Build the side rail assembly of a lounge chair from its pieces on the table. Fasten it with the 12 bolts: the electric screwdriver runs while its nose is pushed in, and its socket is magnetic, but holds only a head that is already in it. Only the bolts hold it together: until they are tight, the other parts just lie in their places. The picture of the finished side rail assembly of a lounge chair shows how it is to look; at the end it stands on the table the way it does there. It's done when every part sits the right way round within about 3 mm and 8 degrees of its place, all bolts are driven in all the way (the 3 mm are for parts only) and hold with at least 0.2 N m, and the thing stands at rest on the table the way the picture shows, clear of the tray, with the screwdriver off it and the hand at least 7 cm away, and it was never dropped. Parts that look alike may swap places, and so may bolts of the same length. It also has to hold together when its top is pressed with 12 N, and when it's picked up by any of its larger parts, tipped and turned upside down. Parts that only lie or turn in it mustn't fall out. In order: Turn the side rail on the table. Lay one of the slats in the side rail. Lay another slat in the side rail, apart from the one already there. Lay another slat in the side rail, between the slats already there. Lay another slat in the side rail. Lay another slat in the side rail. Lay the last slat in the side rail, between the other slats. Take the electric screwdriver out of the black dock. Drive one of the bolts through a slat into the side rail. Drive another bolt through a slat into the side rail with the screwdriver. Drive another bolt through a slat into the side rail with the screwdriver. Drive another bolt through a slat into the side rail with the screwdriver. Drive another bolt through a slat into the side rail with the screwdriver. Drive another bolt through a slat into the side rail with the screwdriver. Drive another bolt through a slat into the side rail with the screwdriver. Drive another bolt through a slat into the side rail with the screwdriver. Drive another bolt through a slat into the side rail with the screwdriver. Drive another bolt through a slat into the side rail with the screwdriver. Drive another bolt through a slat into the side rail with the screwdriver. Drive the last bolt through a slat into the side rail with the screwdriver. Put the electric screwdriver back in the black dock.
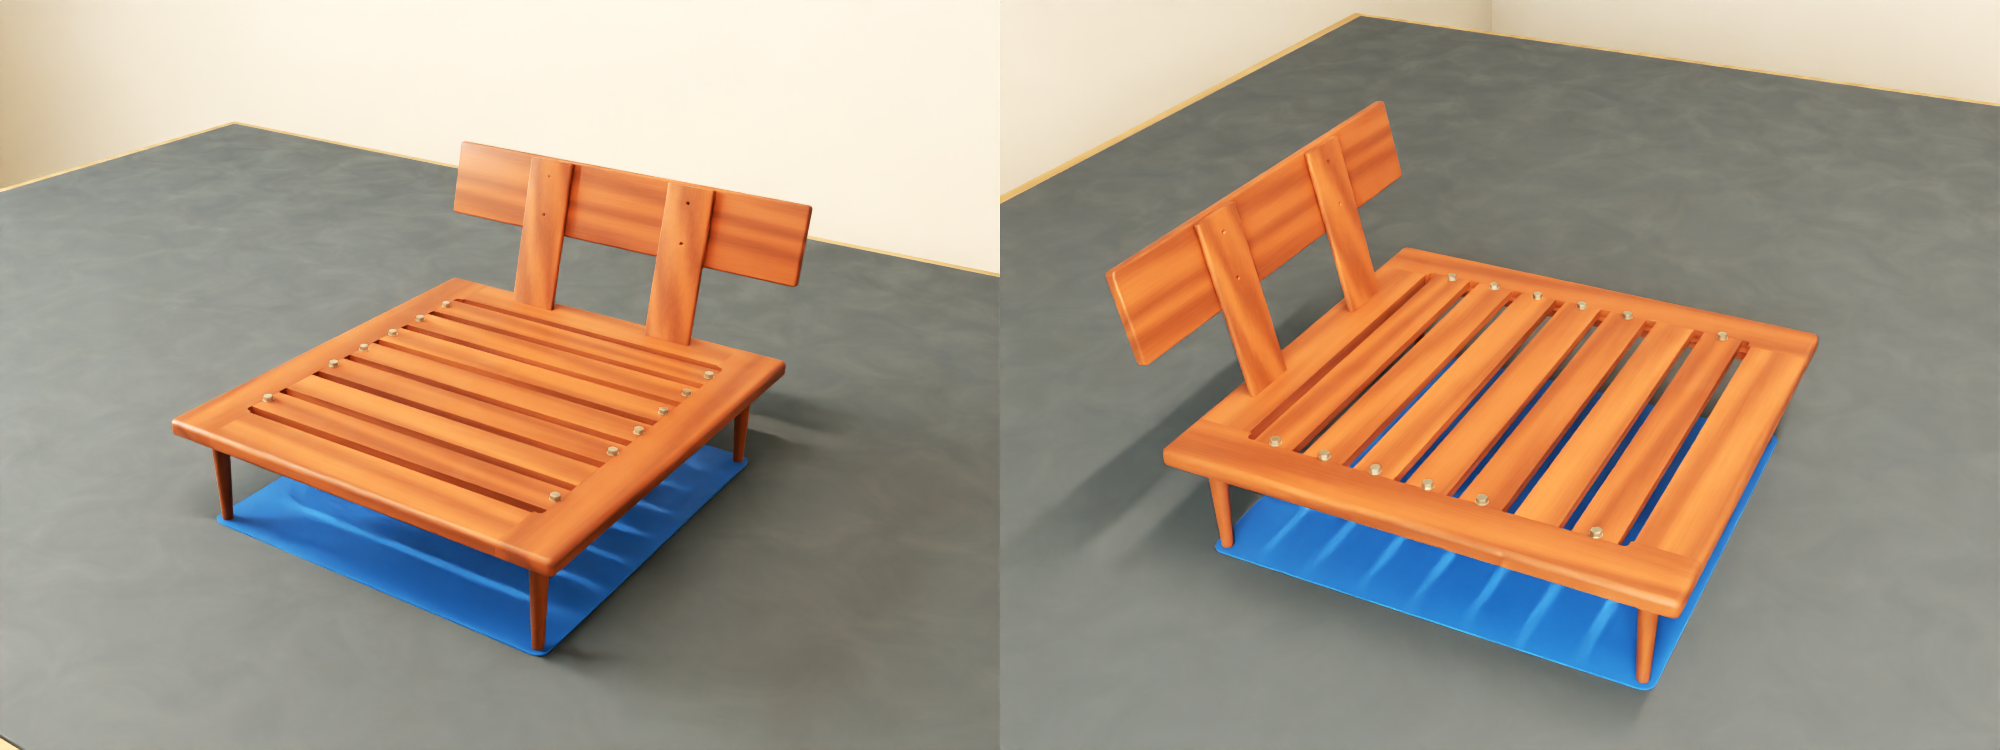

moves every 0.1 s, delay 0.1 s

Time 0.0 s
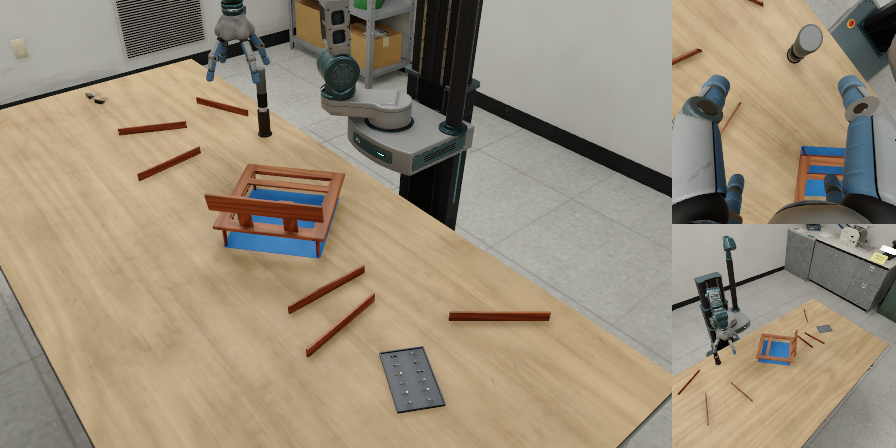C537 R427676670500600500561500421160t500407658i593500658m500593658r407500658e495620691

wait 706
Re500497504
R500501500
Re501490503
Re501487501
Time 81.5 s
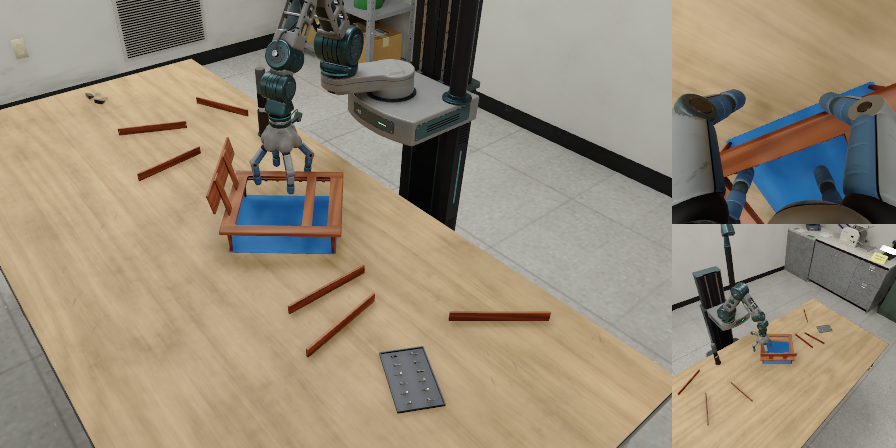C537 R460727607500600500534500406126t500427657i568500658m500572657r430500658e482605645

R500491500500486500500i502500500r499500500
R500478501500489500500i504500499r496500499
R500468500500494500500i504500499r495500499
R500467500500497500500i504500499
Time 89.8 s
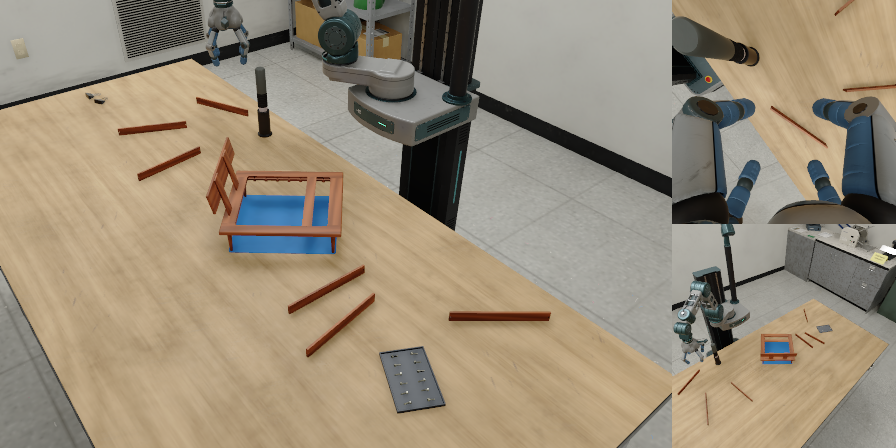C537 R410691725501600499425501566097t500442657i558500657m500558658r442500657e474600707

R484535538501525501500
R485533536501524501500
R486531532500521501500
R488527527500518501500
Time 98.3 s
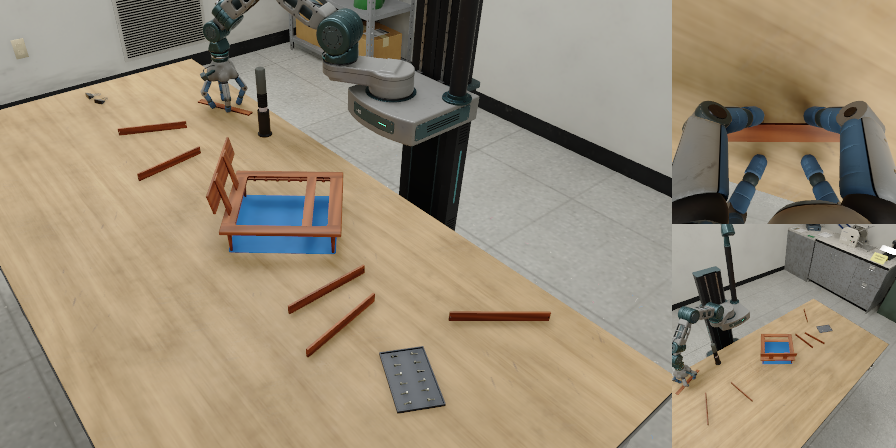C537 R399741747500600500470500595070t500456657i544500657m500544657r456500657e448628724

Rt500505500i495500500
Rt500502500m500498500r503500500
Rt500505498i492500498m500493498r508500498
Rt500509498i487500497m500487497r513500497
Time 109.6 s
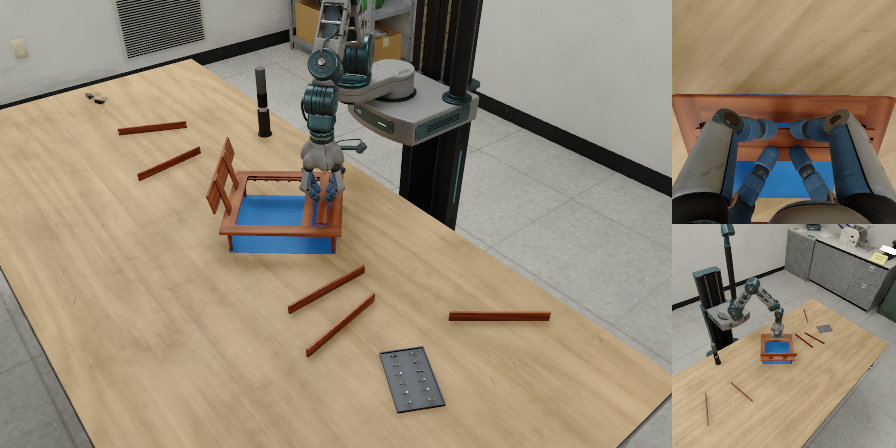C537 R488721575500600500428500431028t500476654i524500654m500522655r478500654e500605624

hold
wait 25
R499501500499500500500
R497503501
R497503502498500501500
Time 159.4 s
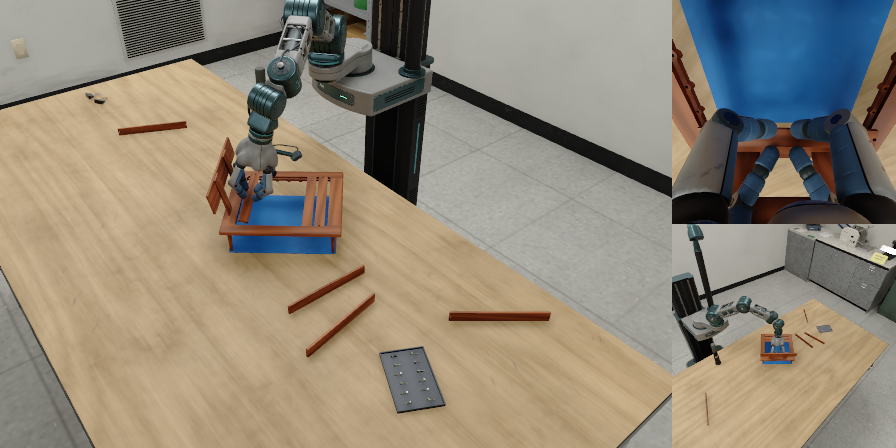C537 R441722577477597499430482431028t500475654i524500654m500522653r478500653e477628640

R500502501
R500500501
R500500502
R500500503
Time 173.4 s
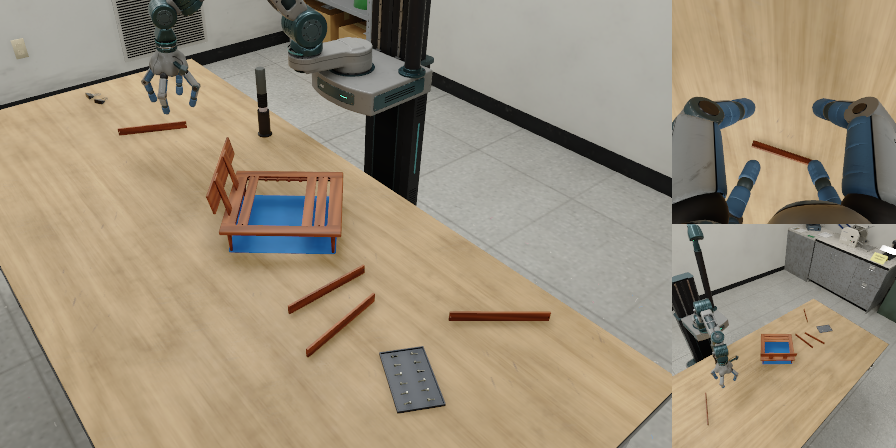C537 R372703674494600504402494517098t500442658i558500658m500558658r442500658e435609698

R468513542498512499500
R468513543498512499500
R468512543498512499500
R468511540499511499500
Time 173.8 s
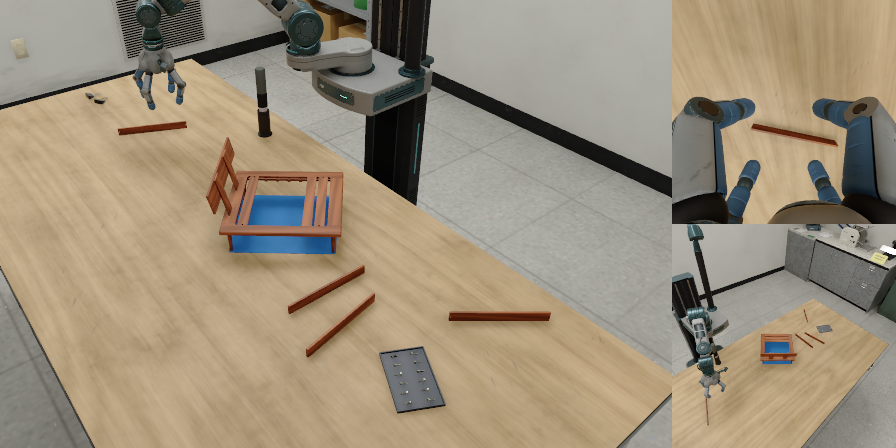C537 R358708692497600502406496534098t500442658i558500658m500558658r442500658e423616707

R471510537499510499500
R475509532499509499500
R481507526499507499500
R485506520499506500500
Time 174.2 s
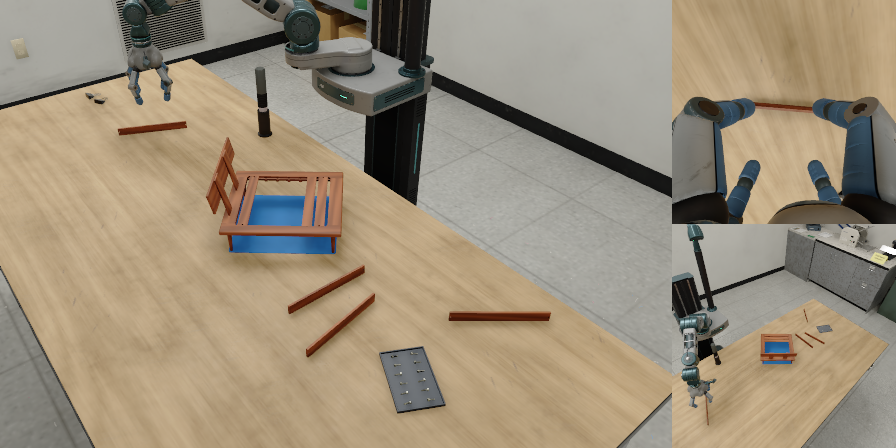C537 R347712707500600501412499547098t500442658i558500658m500558658r442500658e414625715

R488505514499504500500
R491504510500503500500
R495502505
hold
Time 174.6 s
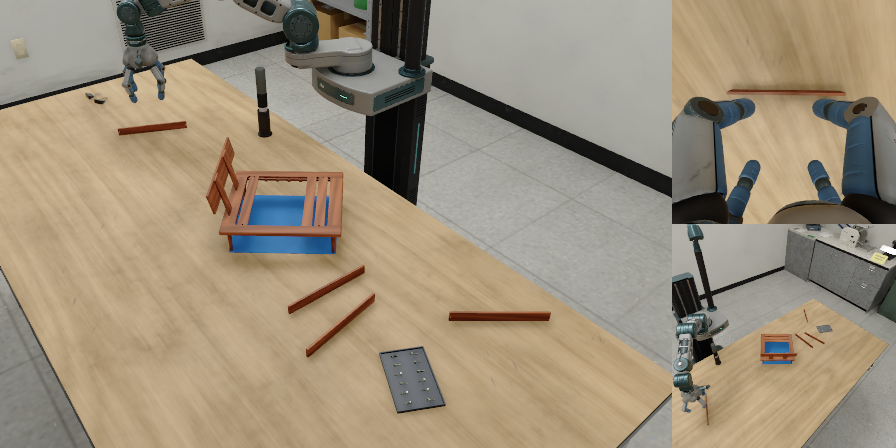C537 R342714712501600501415500552098t500442658i558500658m500558658r442500658e411629718

R500500500
hold
R500500500
hold
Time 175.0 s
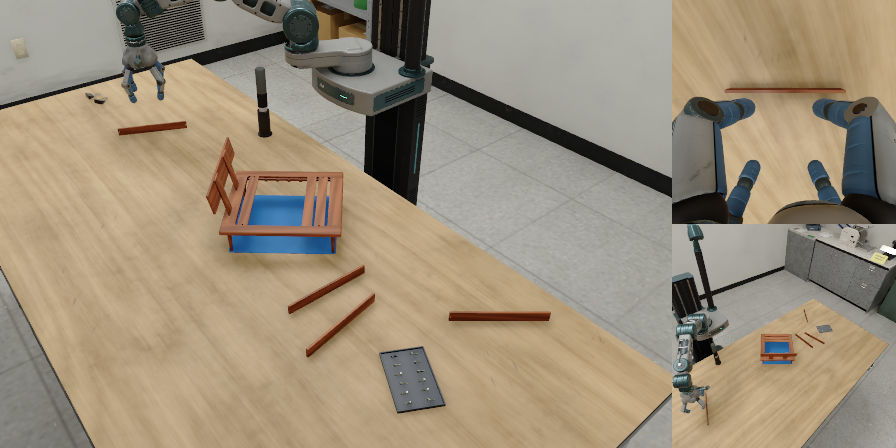C537 R342714713500600501414500552098t500441658i558500658m500558658r442500658e411629718

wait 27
R500505498
R500513496
R502523492
R505532490
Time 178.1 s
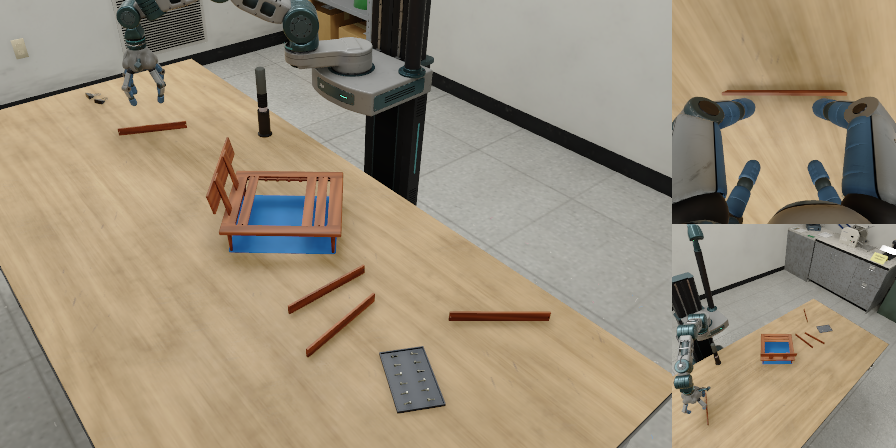C537 R343719711500600501415500552098t500441658i558500658m500558658r442500658e410631717

R506536490
R504537492
R501533495
R499527497
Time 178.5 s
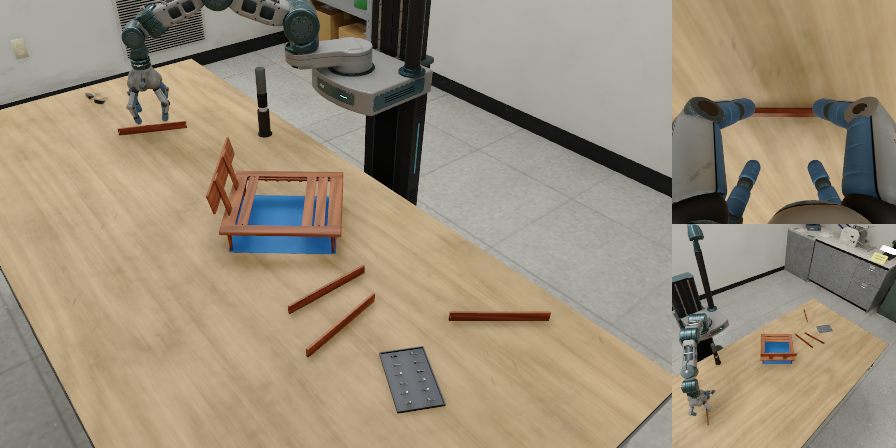C537 R344733708501600501414500552098t500441658i558500658m500558658r442500658e409635715

R500519499
R501514500
R501508500
R500503500
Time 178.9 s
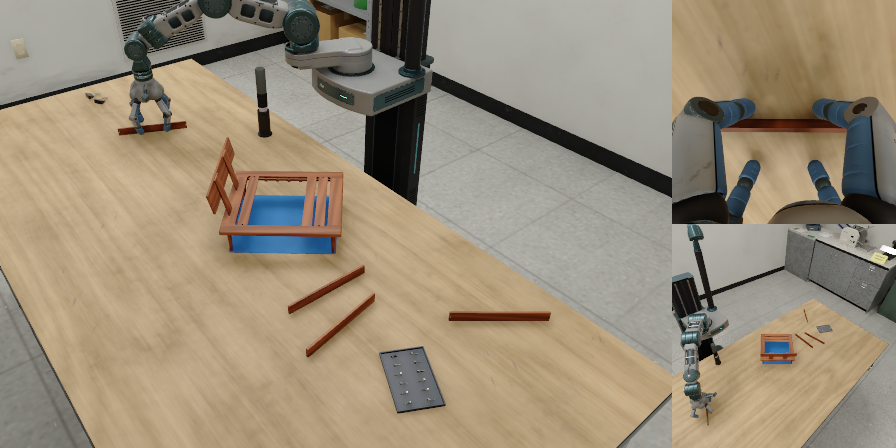C537 R344741707500600501414500552098t500441658i558500658m500558658r442500658e407641714

hold
Rt500508500i492500500m500492500r508500500
Rt500512500i488500500m500488500r512500500
Rt500512500m500488500r512500500
Rt500503499i495500499m500494499r505500499
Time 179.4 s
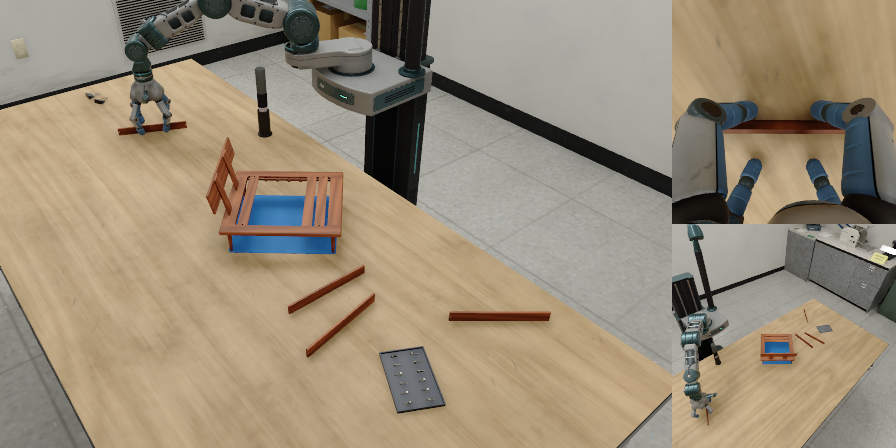C537 R344741707500600501414500552086t500448658i553500658m500553658r447500658e407641714

Rt500507498i489500498m500489498r511500498
Rt500501500i498500500m500498500r502500500
Rt500504500i496500500m500496500r504500500
Rt500503501i497500501m500497501r503500501
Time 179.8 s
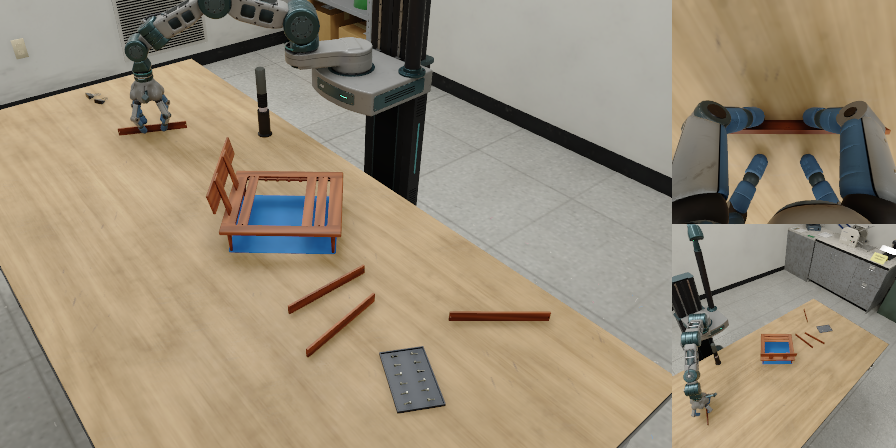C537 R344741707500600501414500552067t500456657i543500657m500542657r457500657e407641714

Rt500505500
Rt500502500i497500500m500497500r503500500
Rt500506499i491500498m500491498r509500498
Rt500501500i499500500m500499500r501500500
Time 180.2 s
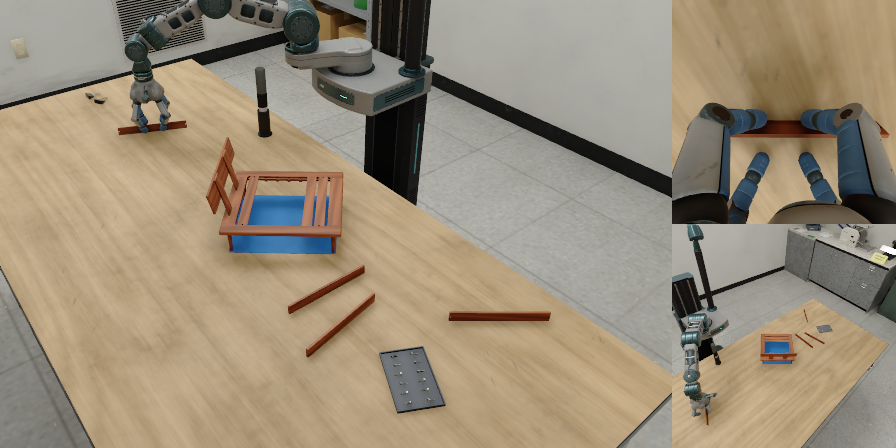C537 R344741707500600501414500552061t500460657i540500658m500540657r460500658e407641714

Rm500501500r499500500
Rm500504501
hold
hold
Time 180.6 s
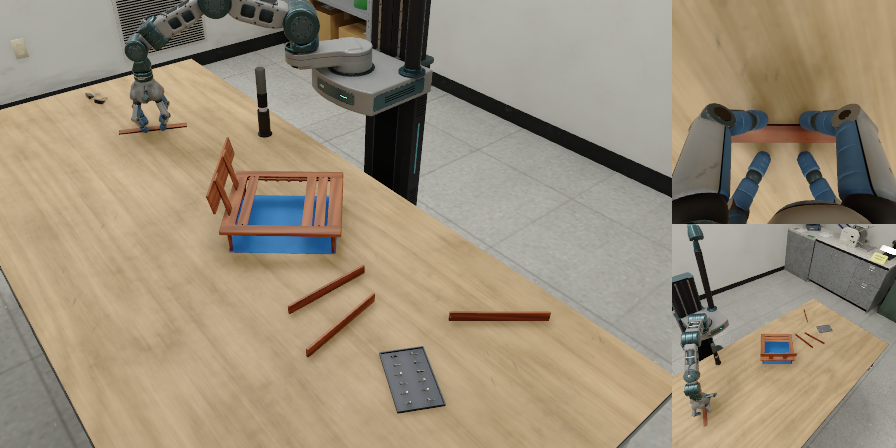C537 R344741707500600501414500552059t500461657i538500657m500539657r461500657e407641714

Ri501500500
hold
R500501500t500496500i505500500m500504500r496500500
R500502500
R500503500
R500503500r498500500
R500503500
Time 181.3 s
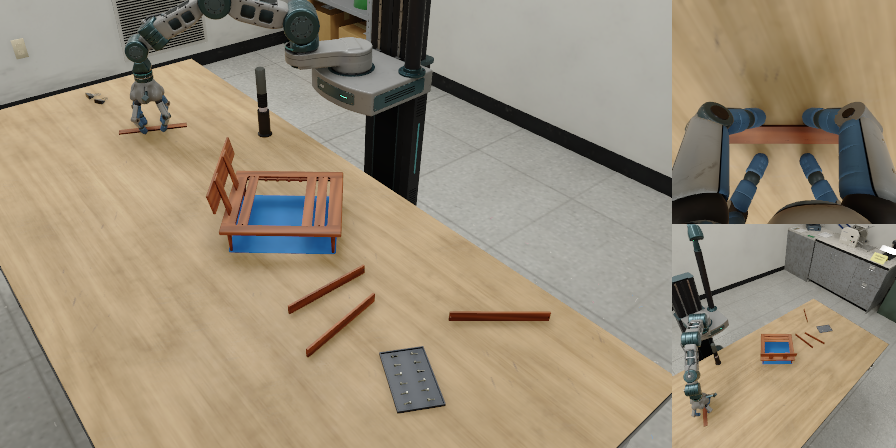C537 R344742707500600501414500552067t500457657i543500657m500543657r457500657e407641714

R500504500
Rt500499500
hold
Rt500504500i496500500m500496500r505500500
R500504500500501500500
Rt500511500i489500500m500489500r512500500
R501503501t500503499i495500499m500495499r505500499
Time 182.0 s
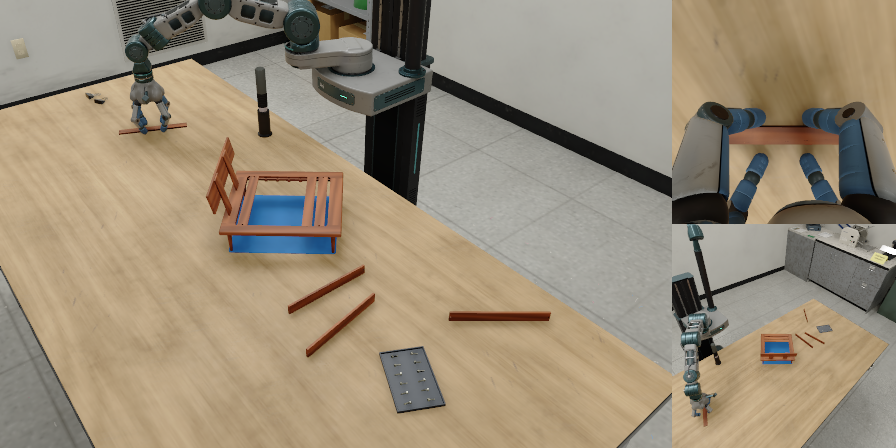C537 R344742707500600500415500552063t500458657i541500657m500541657r459500657e407642714

Rt500508498i490500497m500489497r512500497
Rt500510497i485500495m500484495r519500494
hold
R499502500t500506499i492500498m500492498r509500498
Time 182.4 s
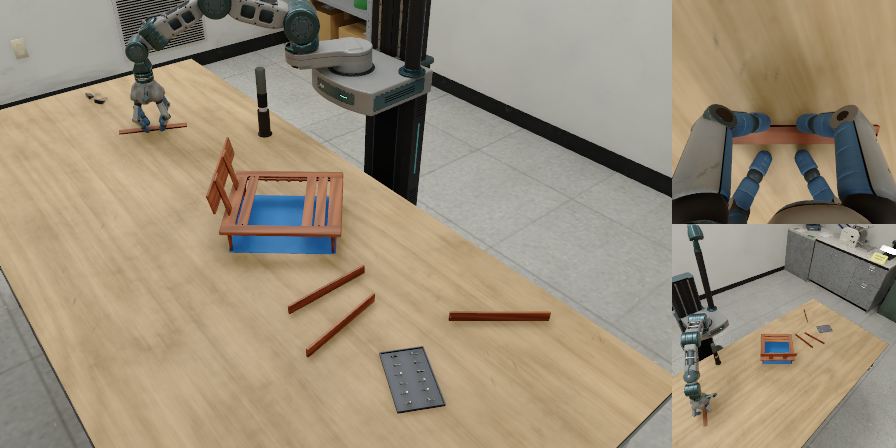C537 R344742707500600500415500552038t500469655i527500654m500527654r473500654e407642714

Rt500505499i494500499m500495499r506500499
R500502501i494500499m500496499
R500503501
hold
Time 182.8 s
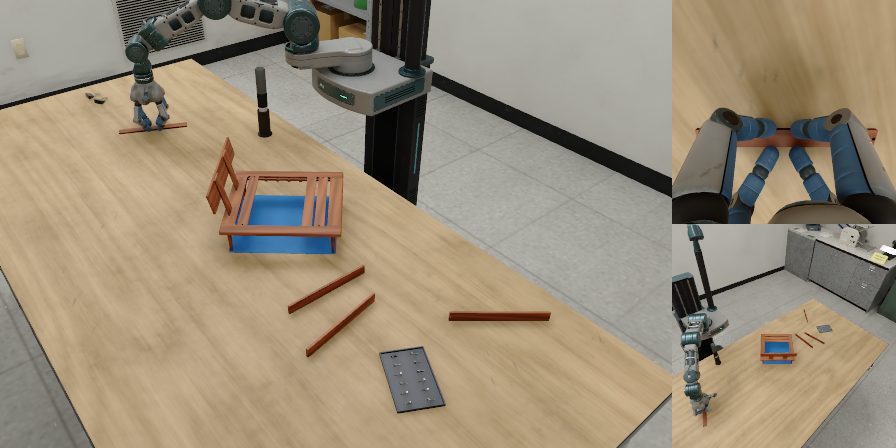C537 R344742707500600500415500552028t500475654i524500654m500522653r478500653e407642714

hold
hold
hold
hold
hold
R500504501
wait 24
R500502501
R500496500
R502489498500499500500
R509481490501497501500
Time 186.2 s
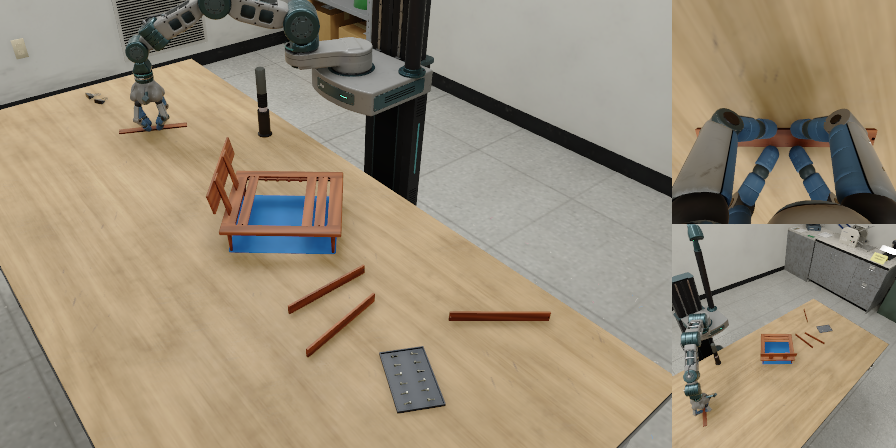C537 R344741707500600500415500552028t500475654i524500654m500522654r478500654e407640714

R517476480501494501500
R525476468501492501500
R530478462502490501500
R532479459502489501500
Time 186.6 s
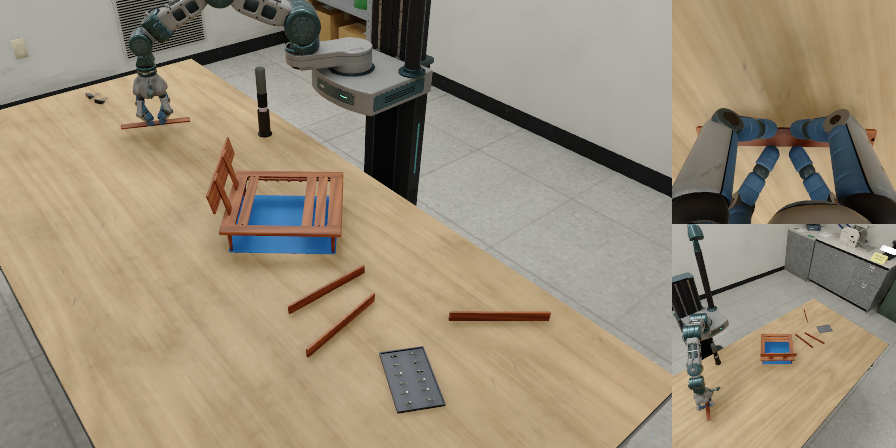C537 R352732698498600501410498544028t500475654i523500654m500522654r479500654e415627707

R532480460502489501500
R533479462502489501500
R534478463502488501500
R534478461502488501500
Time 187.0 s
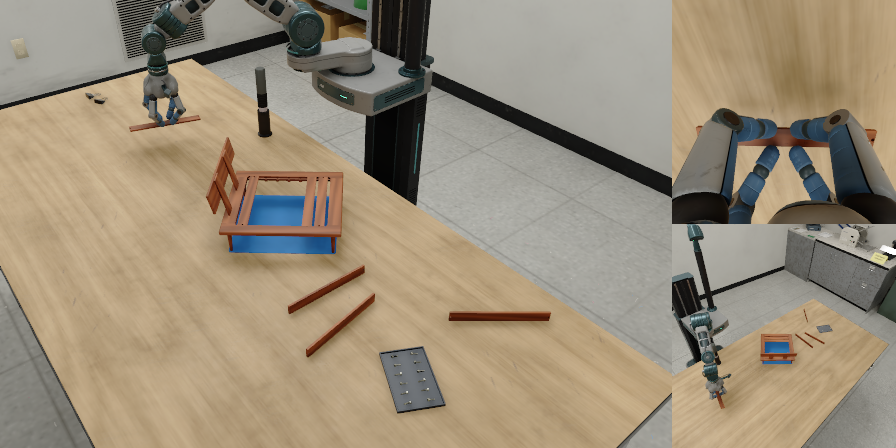C537 R365723681495600503404494529028t500475654i523500654m500522654r479500654e427616697

R532478460501489501500e532483477
R533478460501489501500
R534477462502489502500
R534476464502489502500
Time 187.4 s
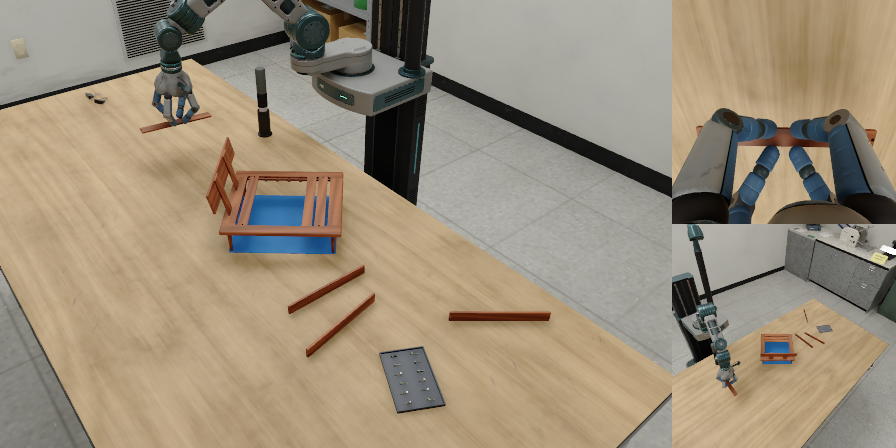C537 R379714664492600504401491512028t500475654i523500654m500522654r479500654e441608688

R534477463502489501500
R534478462502489501500
R533478461502489501500
R533479462502489502500
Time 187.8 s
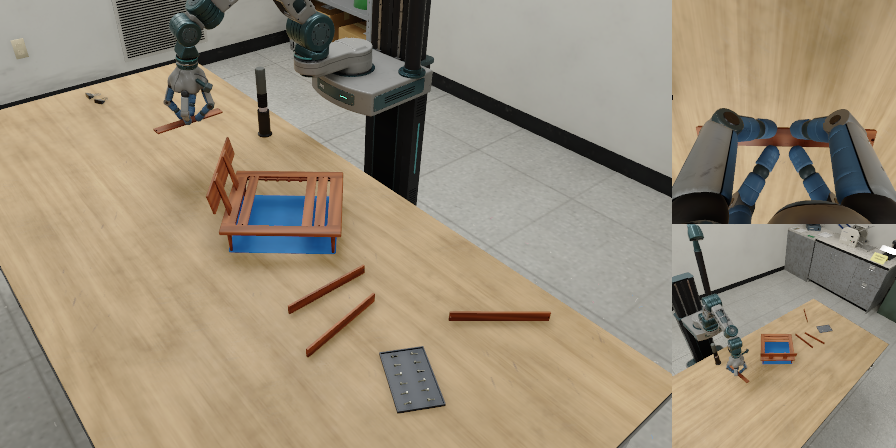C537 R392705651488599505401489498028t500475654i523500654m500522654r479500654e450605684

R533479462502489502500
R534479461502489501500
R533478460502489501500
R533479460501489502500
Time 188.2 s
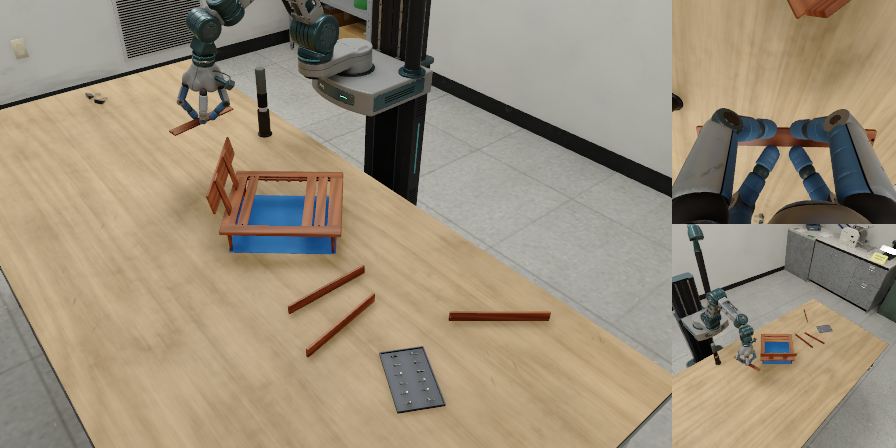C537 R407695633485599505403486479028t500475654i523500654m500522654r479500654e463602677

R533480459501488502500
R534485458502488502500
R535491456502488502500
R535497456502488502500
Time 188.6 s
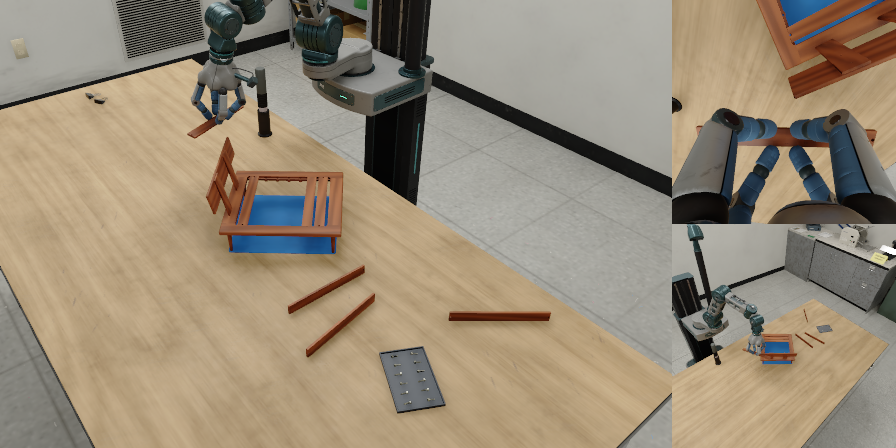C537 R419688618482598504408484465028t500475654i523500654m500522654r479500653e470603671

R535501457502488502500
R532510460501489502500
R530520463501489502500
R527530466501490502500
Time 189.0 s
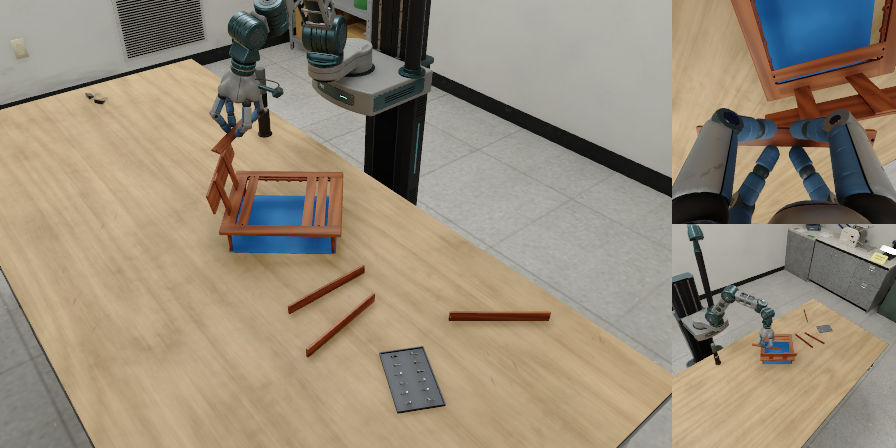C537 R435690597478597503416483448028t500475654i523500654m500522654r479500653e479609656

R526537468501491502500
R524540472500492501500
R522539476500493501500
R519536478500494501500
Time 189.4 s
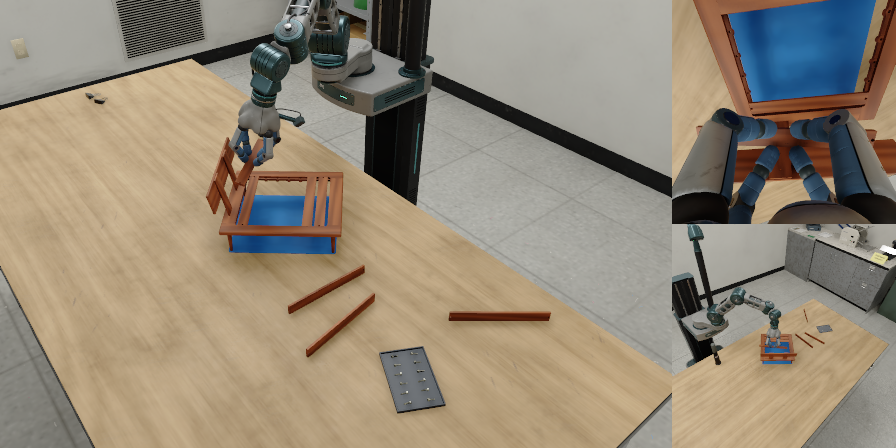C537 R445703586476597503423483438028t500475654i523500654m500522654r479500653e482616647

R517532480500494501500
R509526485500495501500
R501519491
R495513496
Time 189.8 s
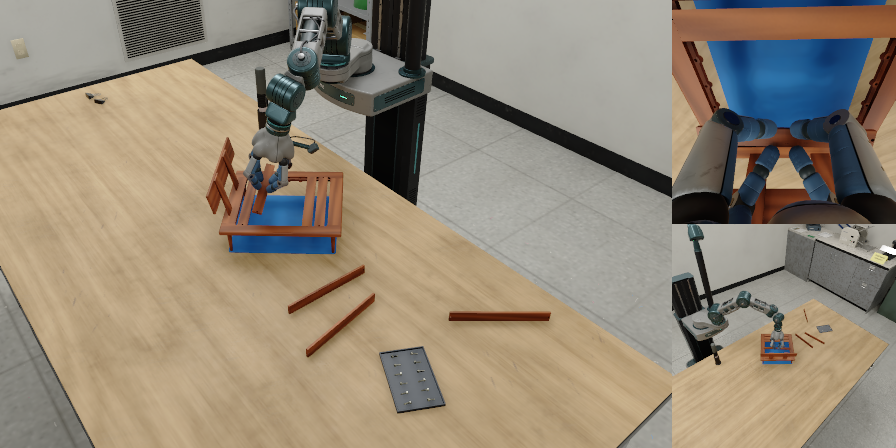C537 R451717577474597502429482432028t500475654i523500654m500522654r479500653e485626638

R493509499
R494504500
R497501500
hold
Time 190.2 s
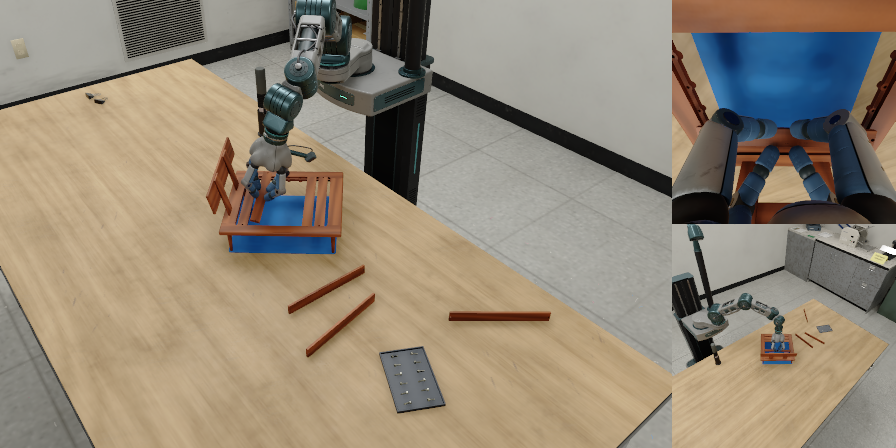C537 R449721577474597501429482432028t500475654i523500654m500522654r479500653e484627637

R500500501500499500500
hold
hold
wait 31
R499501500499499498500
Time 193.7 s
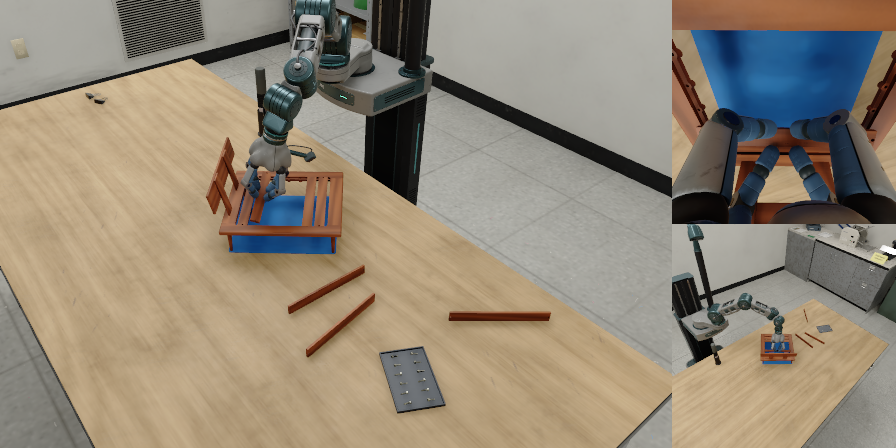C537 R449721577474597501430482431028t500475654i523500654m500522654r479500653e484627638

R499502500498498496500
R499503500498499497500
R500504500
R501503500499500500500
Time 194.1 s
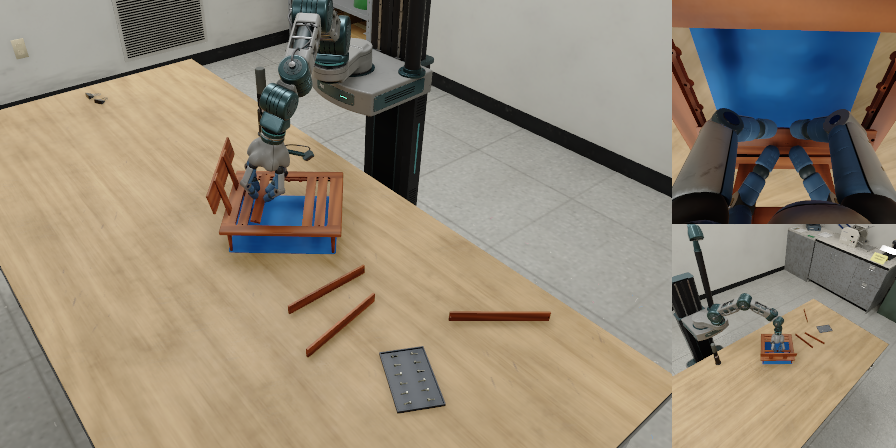C537 R449722577477597499430483430028t500475654i523500654m500522654r479500653e482626639

R500502501
R500500502
R500500502
hold
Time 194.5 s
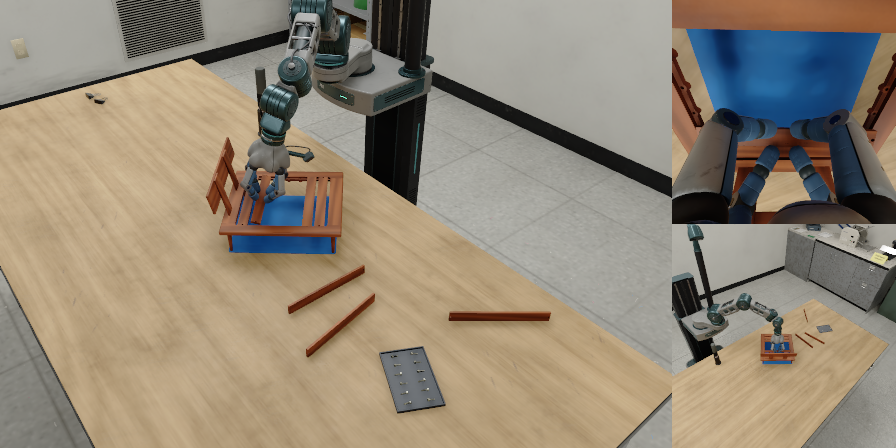C537 R449723577477597498430482430028t500475654i523500654m500522654r479500653e482626639

R500500501
hold
R500501501502500500500
R500502500
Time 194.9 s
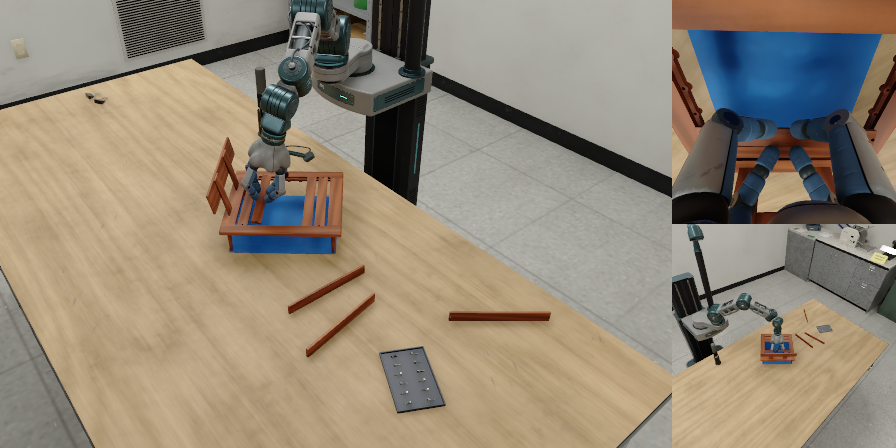C537 R449723577477597498430482430028t500475654i523500654m500522654r479500653e482626639

R500503500502500500500
hold
R500501500501500500500
hold
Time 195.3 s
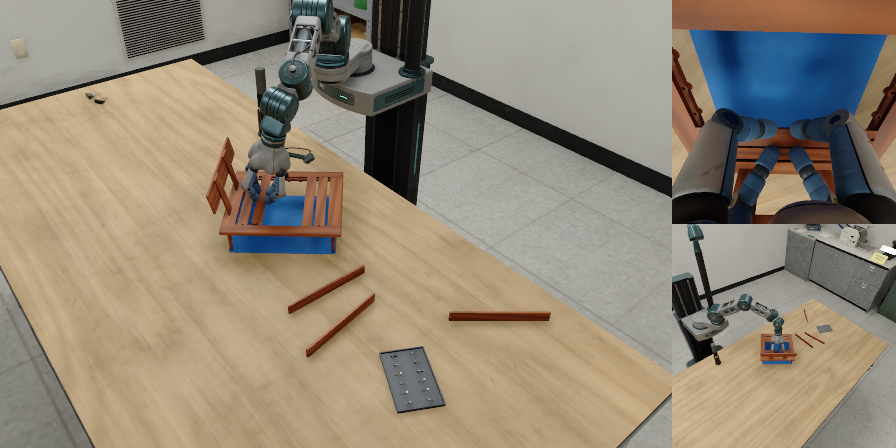C537 R449724577477597501431484430028t500475654i523500654m500522654r479500653e482628638

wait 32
R499500501
Ri496500498m500497499r502500499
Rt500498501i501500500m500502501r497500501
Rt500494503i506500502m500508503r491500503
R500498500t500493503i509500503m500510504r489500504
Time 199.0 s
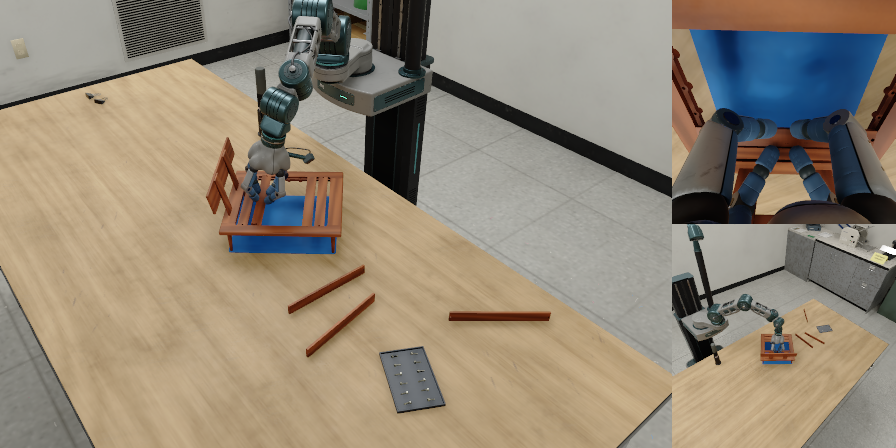C537 R449724577477597501430485430029t500474655i524500654m500523654r478500654e482628638

R501495499t500492502i511500503m500511503r489500503
R502492499i507500502
R502492500
R501495500
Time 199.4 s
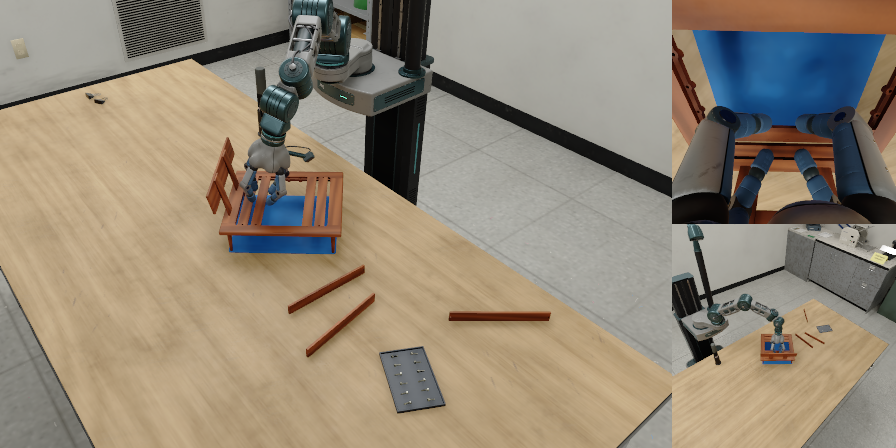C537 R449721577477597501430485430049t500466657i534500657m500534657r466500657e483627638

hold
hold
hold
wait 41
R500496501
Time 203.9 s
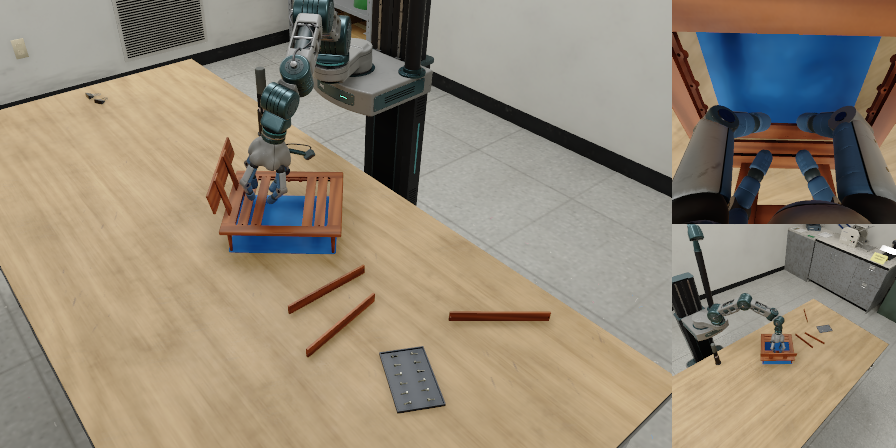C537 R449721577477597501430484430051t500465657i534500658m500535657r466500657e483627638

R501489502
R501480508500500499500t500491500i510500500m500509500r491500500
R499471516500501497500
R496463524500501496500t500491500i509500500m500509500r490500500
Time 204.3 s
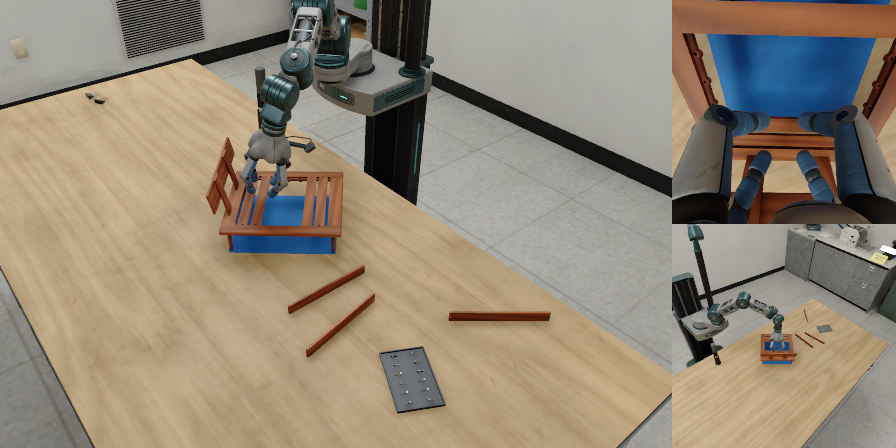C537 R450713580479598501430485430063t500459657i541500658m500540658r460500657e482621643

R494456531500501495500t500484500i517500500m500517500r483500500
R494453536500502494500t500491500i509500500m500509500r491500500
R494455539500502494500t500483500i518500500m500518500r482500500
R494459539500502494500t500481500i520500500m500520500r480500500
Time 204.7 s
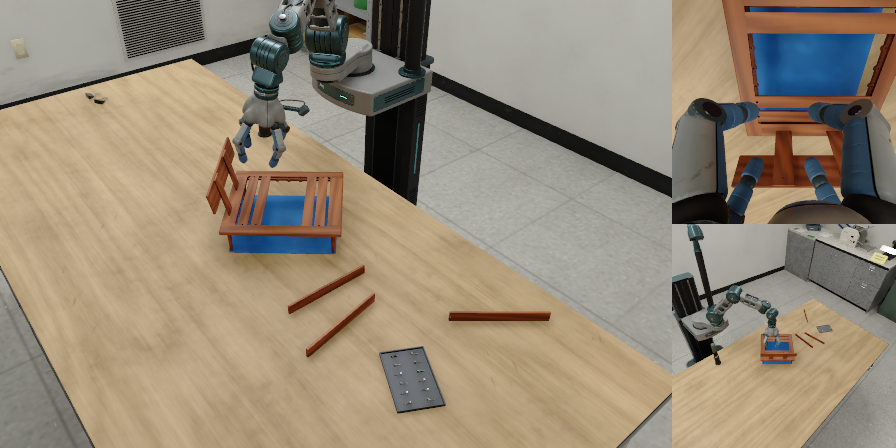C537 R447695594486599500428490432090t500445658i554500658m500554658r446500658e480607659

R496462537500502493500r482500500
R497464536501502493500i511500499
R497467534501502494500
R498471530501502495500
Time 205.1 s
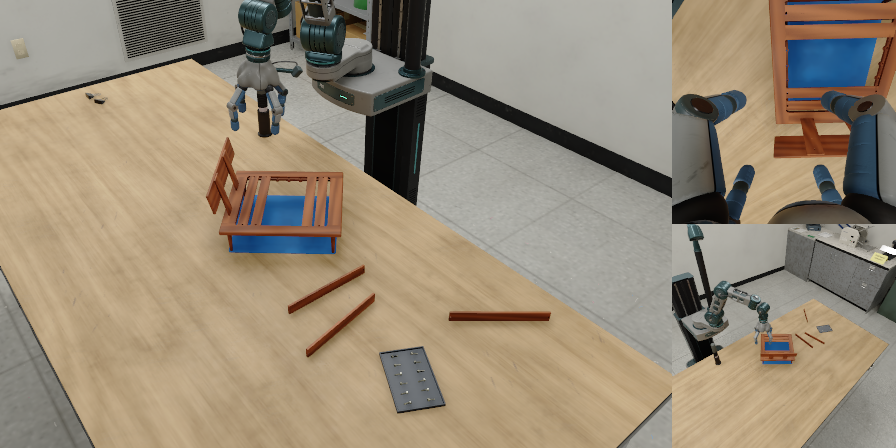C537 R446681608493600500426495433123t500429658i571500658m500571658r429500658e478601671

R498476525501502495500
R498482520
R498488514500501497500
R500493508
